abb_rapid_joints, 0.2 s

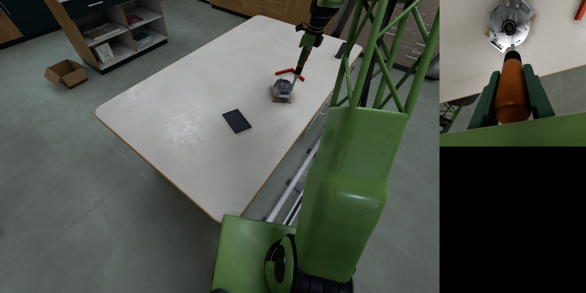R joints 3 38 89 0 52 -60, 917 -39 224, 1 1 -100, 84 -54 1, 32. Torso joints 574. Base. Head 10 55. Camera 10 207 725, 57 10 -82, 17 -98 0
MoveAbsJ [2.6,38.1,89.4,0.1,52.1,-60.2], vmax, fine, tool0;
g_MoveTo 31.7;
Set_torso [574.1];
Set_base [0.0,0.0,0.0];
Set_head [10.0,54.9];

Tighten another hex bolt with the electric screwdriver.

MoveAbsJ [2.6,37.9,89.3,0.0,52.7,-60.1], vmax, fine, tool0;
g_MoveTo 0.3;
Set_base [0.2,-0.1,0.0];
